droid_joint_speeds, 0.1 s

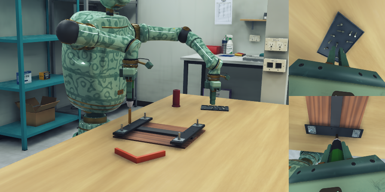R joints 121 67 -118 137 116 -93 76, 355 -268 161, -1 0 -100, 34 -94 0, 30. L joints 102 46 -122 83 115 -71 -90, 542 328 37, 0 0 -100, 58 -82 0, 12. Torso joints 275. Base. Camera 1163 -1779 502, -43 88 -20, 90 44 2

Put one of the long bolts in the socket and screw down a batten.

[0.00, 0.00, 0.00, 0.00, 0.00, 0.00, 0.00, 1.00, 0.00, 0.00, 0.00, 0.00, 0.00, 0.00, 0.00, 0.89, 0.000, 0.000, 0.000, 0.00]
